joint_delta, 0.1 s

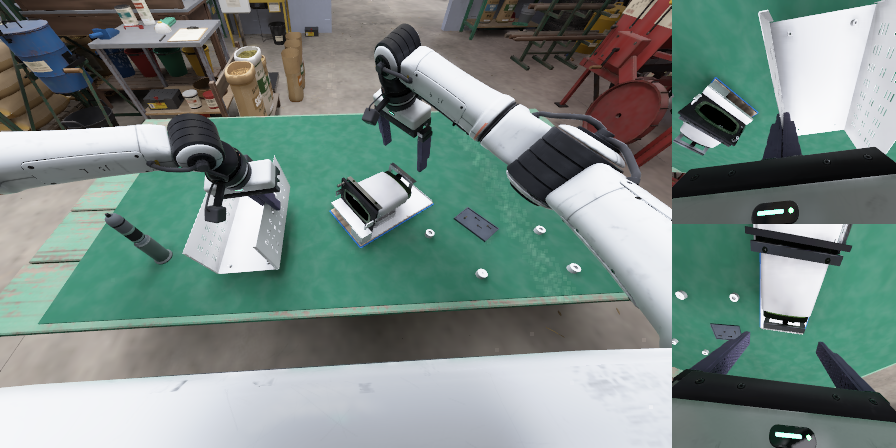R joints 78 14 -65 56 -135 102 -87, 647 -215 213, 19 -32 -93, 86 51 0, 124. L joints 91 43 -102 109 -109 62 -109, 518 131 166, 35 -18 -92, 5 98 -17, 0. Torso joints 394. Base. Camera 143 -4 593, 58 -3 -81, -5 -100 0

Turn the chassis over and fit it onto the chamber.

R499501500502500500501500 L497569531528522450493500
